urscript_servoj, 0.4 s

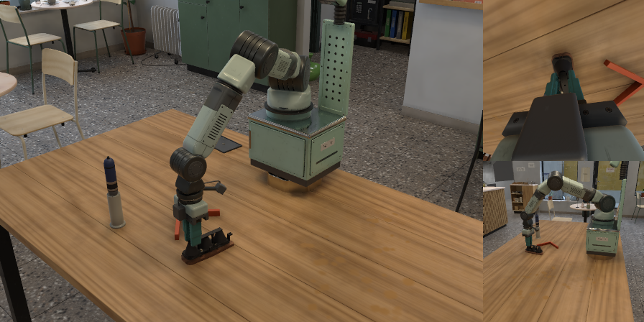R joints -25 61 -21 87 31 37 -2, 537 75 64, 1 0 -100, -16 -99 0, 20. Camera 1294 986 883, -65 -62 -45, -69 73 -1
servoj([-0.4299, 1.0697, -0.3636, 1.5185, 0.5413, 0.6441, -0.0412])
rq_move(200)

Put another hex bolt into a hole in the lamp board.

servoj([-0.4299, 1.0296, -0.3728, 1.5489, 0.5335, 0.6547, -0.0402])
